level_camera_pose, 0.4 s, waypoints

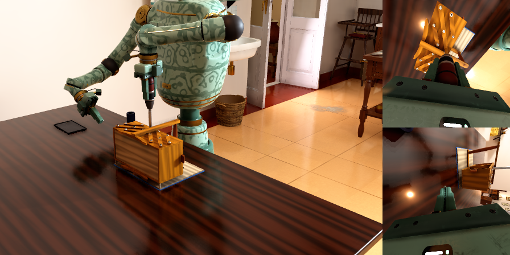R -394 660 1806, 62 58 -52, 46 -81 -35, 2. L -148 463 1542, 1 100 0, 51 0 86, 35. Base. Camera 757, 0 36 93, 100 -1 0
R401665702562558448546419465002 L463616636501600500551500586035 B500500500

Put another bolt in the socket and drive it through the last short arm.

R409663695568546443506419442000 L463617635500600500551500586025
